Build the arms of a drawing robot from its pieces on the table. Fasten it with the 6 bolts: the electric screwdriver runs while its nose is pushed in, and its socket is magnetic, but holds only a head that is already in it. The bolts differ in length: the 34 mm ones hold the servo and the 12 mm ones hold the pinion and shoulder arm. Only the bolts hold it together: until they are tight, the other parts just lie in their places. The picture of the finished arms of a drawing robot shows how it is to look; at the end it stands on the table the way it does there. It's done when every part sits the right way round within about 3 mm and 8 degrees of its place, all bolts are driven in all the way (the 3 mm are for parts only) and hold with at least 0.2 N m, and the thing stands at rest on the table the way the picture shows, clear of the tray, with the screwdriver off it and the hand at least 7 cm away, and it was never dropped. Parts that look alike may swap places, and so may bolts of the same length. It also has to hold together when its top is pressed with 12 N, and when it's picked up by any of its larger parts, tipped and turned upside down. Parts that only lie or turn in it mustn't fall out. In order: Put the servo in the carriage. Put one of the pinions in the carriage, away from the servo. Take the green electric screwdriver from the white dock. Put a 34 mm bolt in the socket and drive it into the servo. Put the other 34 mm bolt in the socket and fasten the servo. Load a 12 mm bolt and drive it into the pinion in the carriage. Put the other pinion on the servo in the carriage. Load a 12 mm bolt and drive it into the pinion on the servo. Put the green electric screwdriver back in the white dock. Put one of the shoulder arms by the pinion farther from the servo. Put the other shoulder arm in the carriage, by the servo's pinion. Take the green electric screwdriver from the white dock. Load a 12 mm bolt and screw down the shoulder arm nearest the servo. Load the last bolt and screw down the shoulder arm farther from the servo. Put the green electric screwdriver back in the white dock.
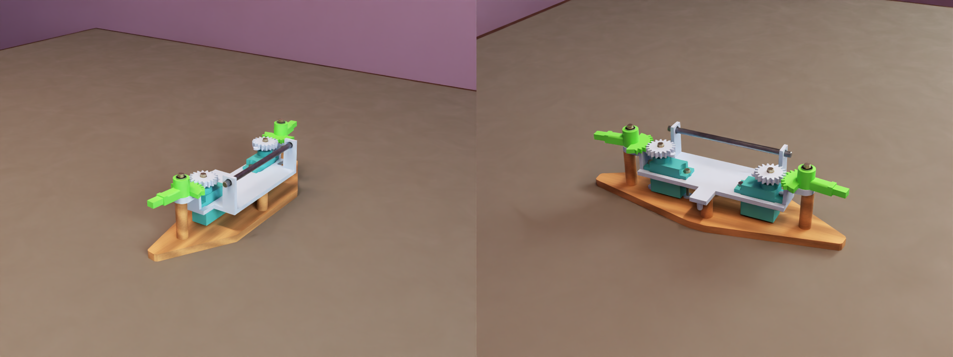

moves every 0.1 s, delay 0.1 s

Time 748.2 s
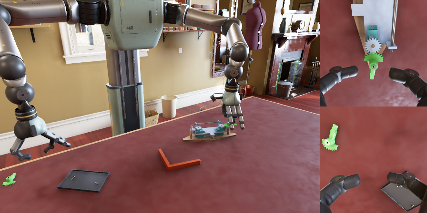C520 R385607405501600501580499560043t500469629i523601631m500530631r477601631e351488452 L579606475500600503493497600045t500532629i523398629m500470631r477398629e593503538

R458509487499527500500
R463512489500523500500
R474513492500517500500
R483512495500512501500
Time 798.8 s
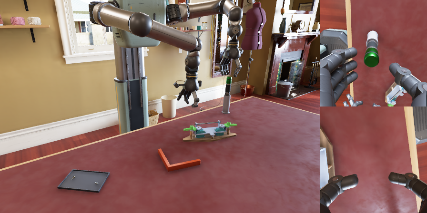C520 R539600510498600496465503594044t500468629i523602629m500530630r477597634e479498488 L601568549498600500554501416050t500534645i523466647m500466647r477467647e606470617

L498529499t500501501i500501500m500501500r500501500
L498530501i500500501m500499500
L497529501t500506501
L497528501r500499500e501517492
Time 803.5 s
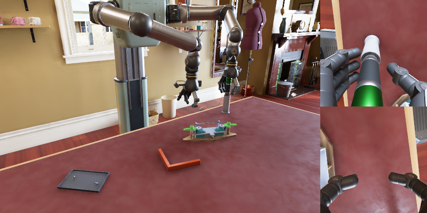C520 R539600510498600496465503594044t500468629i523602629m500530630r477597634e479498488 L601593549497600499554500416042t500530645i523471646m500470646r477470646e607480612

Lt500501500i500499500m500501500r500501500
Lt500502501i500500501m500500501r500500501
Lm500501501r500500501
Lt500499500i500501500m500501500
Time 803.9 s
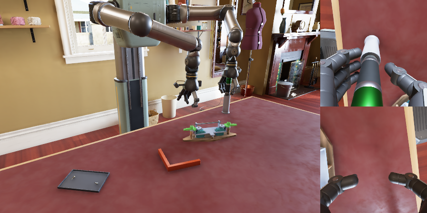C520 R539600510498600496465503594044t500468629i523602629m500530630r477597634e479498488 L601593549497600499554500416038t500528645i523473647m500472647r477473647e607480612

Lt500500501
Lt500494499i500504499m500503499r500503499
Lt500488496i500507498m500507498r500507498
Lt500482494i500510498m500510498r500510498
Lt500488496i500506499m500508498r500506499
Lt500506503i500498502m500499501r500498502
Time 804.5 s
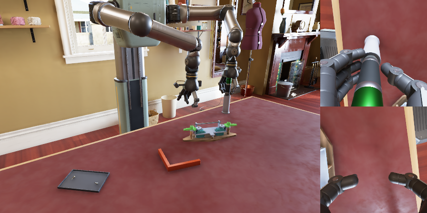C520 R539600510498600496465503594044t500468629i523602629m500530630r477597634e479498488 L601593549497600499554500416025t500517642i523481645m500474646r477480645e607480612

Lt500505502i500497501m500501500r500497501
Lt500499500i500501500m500504499r500501500
Lt500492498i500505499m500507499r500505499
Lt500489496i500506498m500508498r500506498
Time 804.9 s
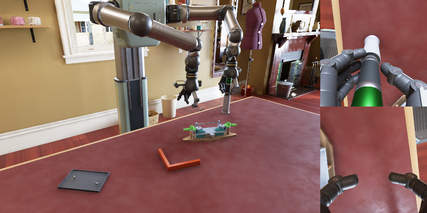C520 R539600510498600496465503594044t500468629i523602629m500530630r477597634e479498488 L601593549497600499554500416028t500519643i523480646m500473647r477480646e607480612

Lt500483493i500508497m500512497r500509497
Lt500479490i500510496m500516495r500510496
Lt500478489i500509497m500518494r500509497
Lt500477488i500508498m500522494r500508498
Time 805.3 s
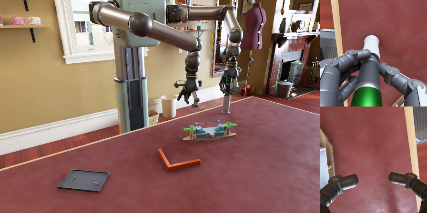C520 R539600510498600496465503594044t500468629i523602629m500530630r477597634e479498488 L601593549498600499554500416023t500514642i523490642m500473647r477490642e607480612

Lt500477488i500506499m500524493r500506499
hold
Lt500477488i500503500m500526493r500503500
hold
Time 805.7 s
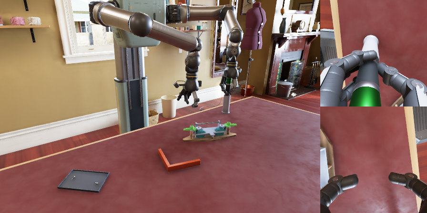C520 R539600510498600496465503594044t500468629i523602629m500530630r477597634e479498488 L601593548498600498554500416022t500512642i523498641m500472647r477497641e607480612

Lm500527492
Lt500476487i500502499r500502499
hold
Lm500528491
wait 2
L497498502501500500500
L496496502
L495491502501500499500
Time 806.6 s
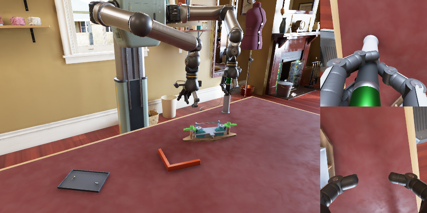C520 R539600510497600496465503594044t500468629i523602629m500530630r477597634e479498488 L601592549498600499554500416022t500512643i523499640m500472647r477499640e607480612

L495486502
L496480501501500499500
L497476500501500499500
L499470500m500529491
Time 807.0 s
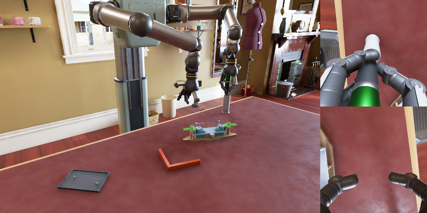C520 R539600510498600496465503594044t500468629i523602629m500530630r477597634e479498488 L600586549500600500554500416022t500512642i523499640m500471647r477499640e606477614

L500466500
L500464500
L499464501m500530490
L498465500
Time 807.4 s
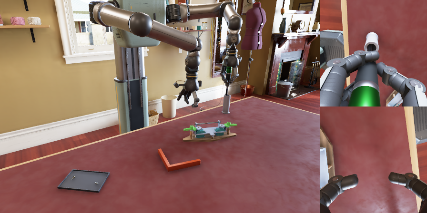C520 R539600510497600496465503594044t500468629i523602629m500530630r477597634e479498488 L601573549500600500555500416022t500512642i523499640m500471647r477499640e606473617

L497470500
L498477499e499488499
L499484500t500477488
L499492501
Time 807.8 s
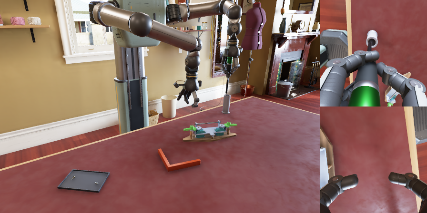C520 R539600510498600496465503594044t500468629i523602629m500530630r477597634e479498488 L600561549500600500554500416022t500511642i523499640m500471647r477499640e606468619

hold
Lt500477487i500501500m500531490r500501500
L498498500
hold
Lr500501500
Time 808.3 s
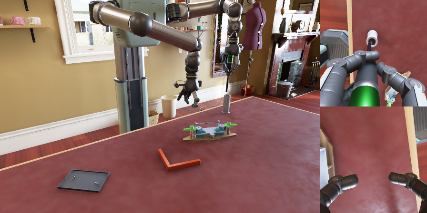C520 R539600510497600496465503594044t500468629i523602629m500530630r477597634e479498488 L601560549500600500554500416022t500511643i523500640m500471648r477500640e606468619

hold
hold
Li500501500
hold
hold
hold
Lm500532489
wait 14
Lt500477488
hold
hold
Lt500477487
Lm500533489r500501500
hold
hold
hold
hold
hold
hold
B501498500
B504491500
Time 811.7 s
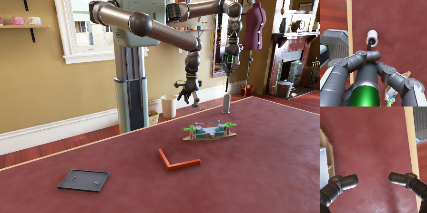C520 R539600510498600496465503594044t500468629i523602629m500530630r477597634e478498488 L600560549500600500554500416022t500511643i523501640m500471648r477501640e605468618

B508480500
B513470500
B517461500
B520453500
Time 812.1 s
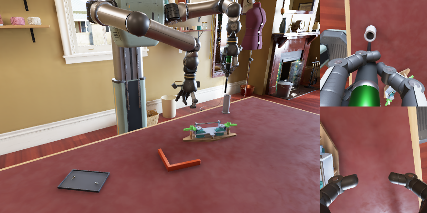C520 R533600502497600496465503594044t500468629i523602629m500530630r477597634e471498477 L595560541499600500555500416022t500511643i523501640m500471648r477501640e598468607

B523446501
B525442501
B525441500
B525440500
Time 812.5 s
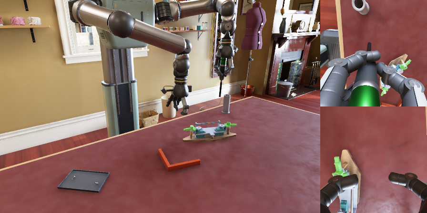C520 R518600480498600496465503594044t500468629i523602629m500530630r477597634e456498455 L580560519500600500555500416022t500511643i523501640m500471648r477501640e583468585

B525441500
B524443500
B523446500
B520453500
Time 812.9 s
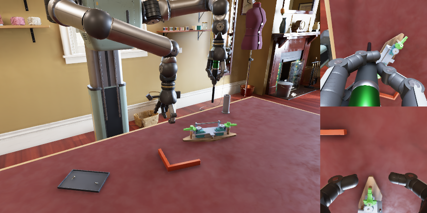C520 R501600455498600496465503594044t500468629i523602629m500530630r477597634e441498432 L563560493500600500555500416022t500511643i523501640m500471648r477501640e568468564

B516462500
B512471500
B509480500
B504490500
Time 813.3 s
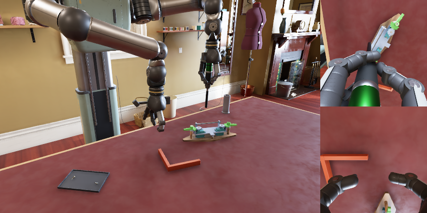C520 R493600442498600496465503594044t500468629i523602629m500530630r477597634e433498420 L554560481500600500555500416022t500511643i523501640m500471648r477501640e560468552

Lt500477488
hold
Li500501500m500534488
hold
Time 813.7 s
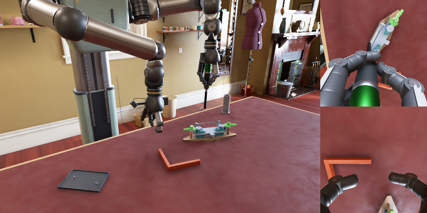C520 R493600443497600496465503594044t500468629i523602629m500530630r477597634e433498420 L555560481500600500555500416022t500511644i523501640m500471648r477501640e559468551

Lt500477487
Lr500501500
hold
hold
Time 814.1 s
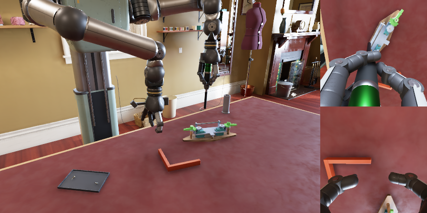C520 R493600442498600496465503594044t500468629i523602629m500530630r477597634e433498420 L554560481500600500555500416022t500511644i523502640m500471648r477502640e559468551

hold
hold
hold
hold
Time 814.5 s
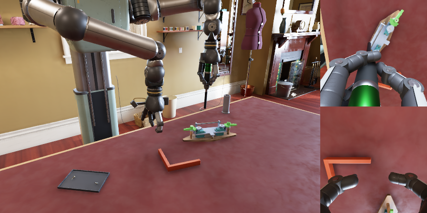C520 R493600442498600496465503594044t500468629i523602629m500530630r477597634e433498420 L555560481500600500555500416022t500511644i523502640m500471648r477502640e559468551

hold
hold
R498499500500499500500t500501500
R495500497500496500500
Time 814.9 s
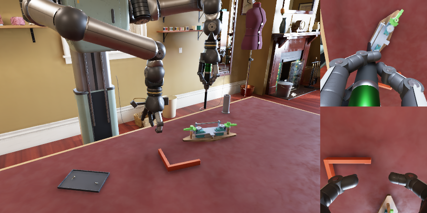C520 R493600442497600496464503593044t500468629i523602629m500530630r477597634e433498420 L554560481500600500555500416022t500511644i523502640m500471648r477502640e559468551

R491501493500491500500t500502500m500498500r500506495
R486503487500483500500t500503500m500497500
R481504482500477500500t500507498i500496503m500492497r500503497
R476506478500472501500t500512496i500494505m500483493r500498502
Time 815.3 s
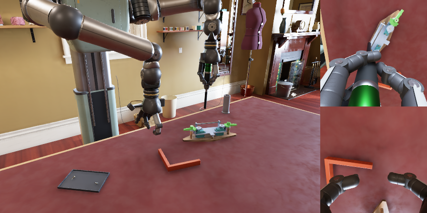C520 R487601437498600495444503583038t500471628i523601630m500527630r477601631e428496415 L554560481500600500555500416022t500511644i523502640m500471648r477502640e559468551

R473506475500469501500t500512496i500494505m500483493r500494505
R474506475500469501500t500515494i500494505m500480491r500494505
R474506475499468501500t500511497i500494505m500489497r500494505
R474507475499468501500t500495504i500499501m500511508r500497502
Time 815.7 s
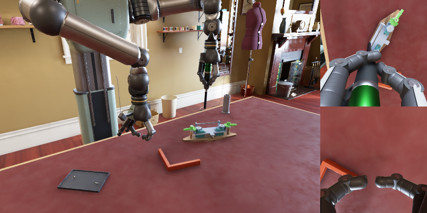C520 R476605426499600494412502547002t500486624i523594636m500505621r477595636e419492408 L554560481500600500555500416022t500511644i523502640m500471648r477502640e559468551

R474507475500468501500t500492505i500509493m500514510r500508493
R472506475500467502500t500496504i500506495m500509507r500506495
R472505475499468501500r500507494e478494488
R472506475499468501500i500504496e474502488
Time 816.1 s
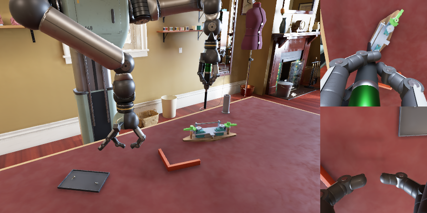C520 R463608414500600493400500495018t500481629i523598634m500517631r477596635e410489403 L554561481500600500555500416022t500511644i523502640m500471648r477502640e559468551

R473506475499468502500t500502500i500505496m500498500r500506495e473506489
R474507476499468502500i500504496e473508491
R474508475499468502500t500500501i500505496m500499500e472508492
R474508475499468502500t500502499i500503497m500497498r500502498e472508494
